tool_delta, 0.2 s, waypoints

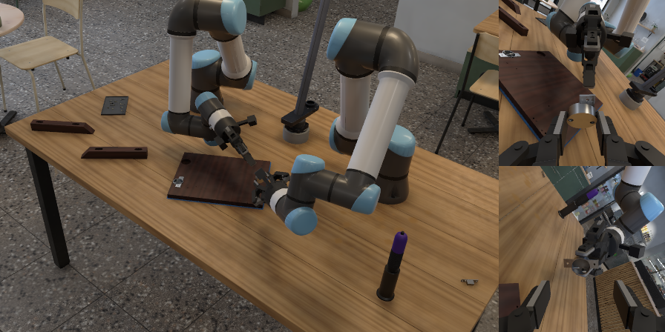R 29 940 1356, 51 19 -84, -35 -85 -40, 68. L 79 959 1252, -31 26 91, 76 -52 40, 32. Camera 1866, 2 59 81, 100 -4 0

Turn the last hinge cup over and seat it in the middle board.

R500500500500500500501 L504504510495507503490
